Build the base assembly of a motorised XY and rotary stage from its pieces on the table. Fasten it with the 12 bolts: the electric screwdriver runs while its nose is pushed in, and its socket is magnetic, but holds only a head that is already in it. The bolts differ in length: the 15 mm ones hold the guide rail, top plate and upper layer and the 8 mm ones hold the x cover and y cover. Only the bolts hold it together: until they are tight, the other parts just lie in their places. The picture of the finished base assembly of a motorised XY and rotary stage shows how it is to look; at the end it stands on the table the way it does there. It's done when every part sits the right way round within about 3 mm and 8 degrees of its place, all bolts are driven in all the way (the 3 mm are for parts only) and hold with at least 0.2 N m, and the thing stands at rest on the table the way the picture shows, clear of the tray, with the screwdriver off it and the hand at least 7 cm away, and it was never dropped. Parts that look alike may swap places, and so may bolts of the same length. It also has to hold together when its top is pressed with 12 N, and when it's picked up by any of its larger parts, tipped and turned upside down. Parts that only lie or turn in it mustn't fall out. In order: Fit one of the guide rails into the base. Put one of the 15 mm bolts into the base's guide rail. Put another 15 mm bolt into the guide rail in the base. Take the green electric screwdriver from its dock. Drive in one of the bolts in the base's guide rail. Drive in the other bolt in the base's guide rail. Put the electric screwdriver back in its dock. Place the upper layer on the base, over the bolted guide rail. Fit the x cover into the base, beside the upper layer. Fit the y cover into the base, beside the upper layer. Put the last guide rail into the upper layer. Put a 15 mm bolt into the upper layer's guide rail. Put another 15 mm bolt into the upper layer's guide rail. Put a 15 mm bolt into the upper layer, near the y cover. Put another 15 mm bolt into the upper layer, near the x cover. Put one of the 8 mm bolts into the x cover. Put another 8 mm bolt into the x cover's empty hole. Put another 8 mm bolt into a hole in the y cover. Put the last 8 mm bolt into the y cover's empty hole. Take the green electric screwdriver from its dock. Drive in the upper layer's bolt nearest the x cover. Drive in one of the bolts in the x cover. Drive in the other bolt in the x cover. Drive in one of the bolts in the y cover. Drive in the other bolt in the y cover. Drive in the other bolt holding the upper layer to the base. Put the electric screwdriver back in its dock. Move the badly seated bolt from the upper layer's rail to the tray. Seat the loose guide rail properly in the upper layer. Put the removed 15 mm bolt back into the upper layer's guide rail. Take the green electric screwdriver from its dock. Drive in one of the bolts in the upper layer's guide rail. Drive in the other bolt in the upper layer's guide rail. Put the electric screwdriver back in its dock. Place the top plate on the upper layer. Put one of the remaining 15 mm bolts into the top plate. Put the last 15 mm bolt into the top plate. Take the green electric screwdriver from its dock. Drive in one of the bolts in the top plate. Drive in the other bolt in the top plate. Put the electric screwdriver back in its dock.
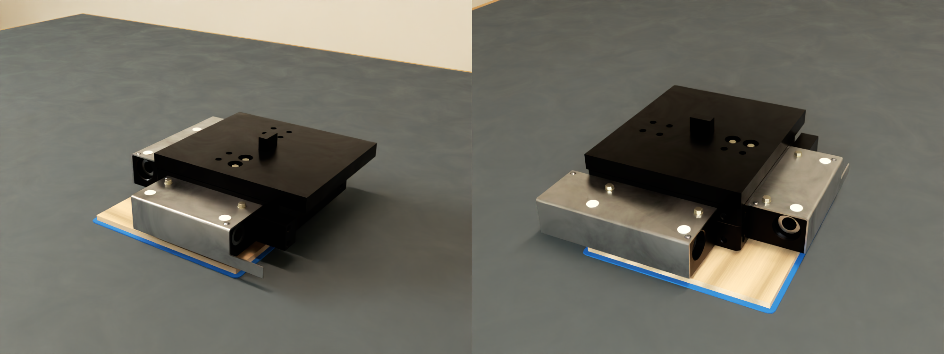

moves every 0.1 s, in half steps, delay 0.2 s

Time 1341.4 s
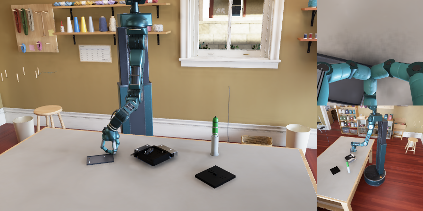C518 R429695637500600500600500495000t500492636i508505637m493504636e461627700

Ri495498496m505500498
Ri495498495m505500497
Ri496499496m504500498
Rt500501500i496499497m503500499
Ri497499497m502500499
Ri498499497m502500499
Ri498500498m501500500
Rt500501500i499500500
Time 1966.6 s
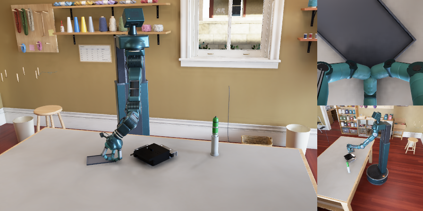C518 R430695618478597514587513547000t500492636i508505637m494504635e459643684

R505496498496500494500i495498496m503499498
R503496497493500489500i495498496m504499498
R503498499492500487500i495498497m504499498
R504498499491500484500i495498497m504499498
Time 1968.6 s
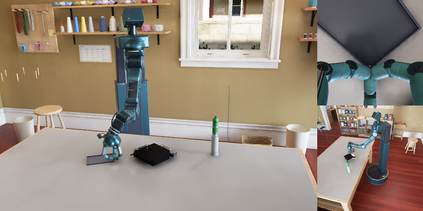C518 R433693616500600500589500546001t500492636i508505636m493504637e455647689

Ri499500500m502499497
Rt500501500i499500500m501499498
Rt500501500m501500499
Rt500499500i501500500m499500500
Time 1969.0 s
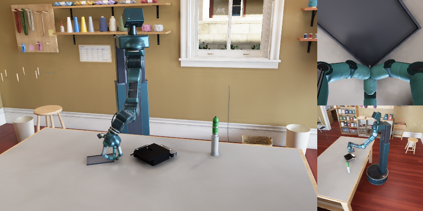C518 R433693615500600500589500546001t500492636i508505636m493504637e455647689

Rt500498500i501501500
Rm498501501
hold
Rt500499500i502501500m498501500
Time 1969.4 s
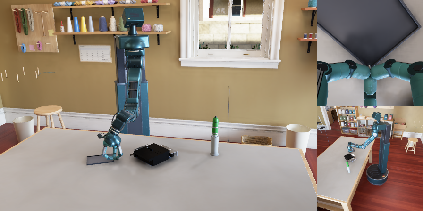C518 R434693615500600500589500546002t500490636i508505636m492505636e455647689

hold
hold
Rt500499500
Ri500500501
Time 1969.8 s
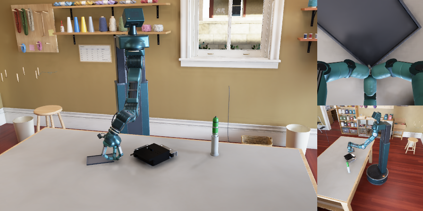C518 R434693615500600500589500546006t500489637i510506636m490506637e455647689

hold
hold
hold
hold
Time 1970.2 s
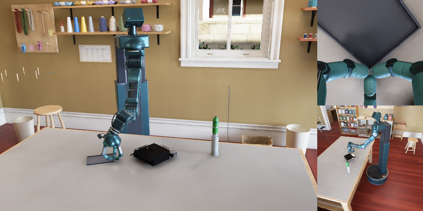C518 R434693615500600500589500546007t500488637i510506637m490506637e455647689

hold
R500504500
hold
hold
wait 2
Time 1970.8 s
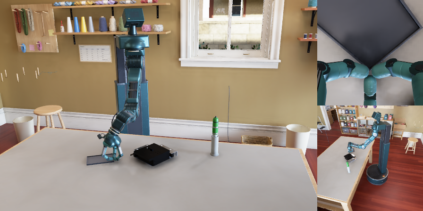C518 R434694615500600500589500546007t500488637i510506637m490506637e455647689

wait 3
Rt500502500i498499500m502499500
Rt500505500i495497500m504497500
Rt500505500
Rt500505500i495497500m505497500
Rt500502499i497498498m503498498
Rt500505496i494496495m507496495
Rt500506496i492496494m508496494
R500498500t500506496
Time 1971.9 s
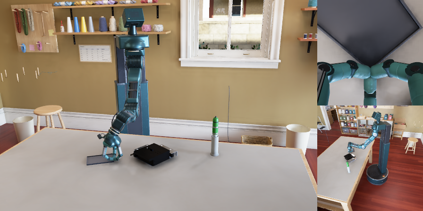C518 R434694615500600500589500546000t500492638i507504638m493504638e455647689

R499494502
R497490501
R497488501
R497488501
R497488503
